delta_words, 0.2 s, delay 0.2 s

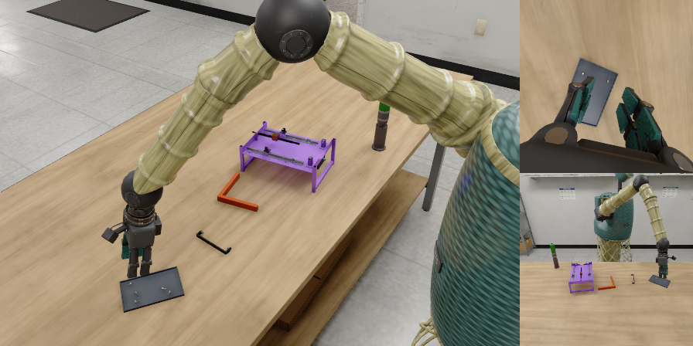R -324 856 783, -25 97 1, -41 -11 91, 48. Base. Camera 946, -2 61 79, 100 3 0

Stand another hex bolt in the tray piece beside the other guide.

R right 5 down 2 near 3 tipaway 6 ccw 28 tipright 5 open 23 B500500500
